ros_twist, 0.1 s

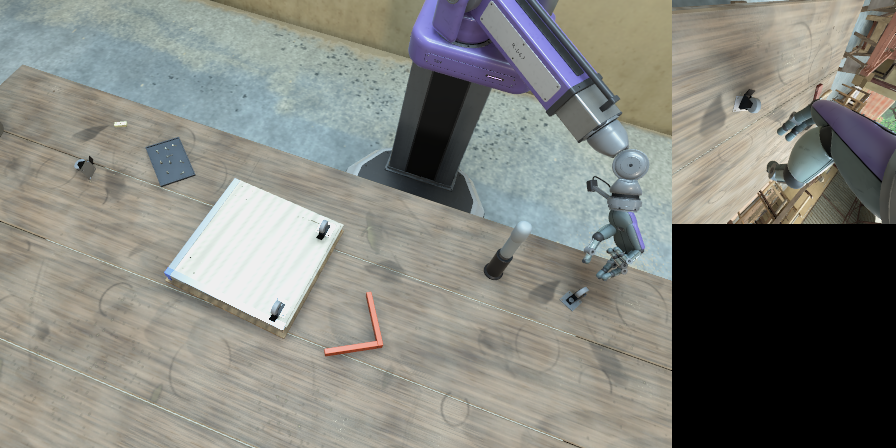R 528 450 143, 82 -37 -45, 12 86 -49, 42, tips 15 19 122, 24 76 123, 6 76 123, -8 31 78, -18 32 70. Base. Camera 1231 35 1107, -51 -14 -85, -35 94 5

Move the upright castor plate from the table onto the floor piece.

twist: {linear: {x: 0.008, y: -0.001, z: -0.023}, angular: {x: 0.50, y: 0.24, z: -0.38}}
gripper: {position: 0.042}
thumb: {thumb_x: 0.000, thumb_y: 0.000, thumb_z: 0.000}
index: {index_x: 0.000, index_y: 0.000, index_z: 0.000}
middle: {middle_x: 0.000, middle_y: 0.000, middle_z: 0.000}
ring: {ring_x: 0.000, ring_y: 0.000, ring_z: 0.000}
little: {little_x: 0.000, little_y: 0.000, little_z: 0.000}
cmd_vel: {linear: {x: 0.000, y: 0.000}, angular: {z: 0.00}}
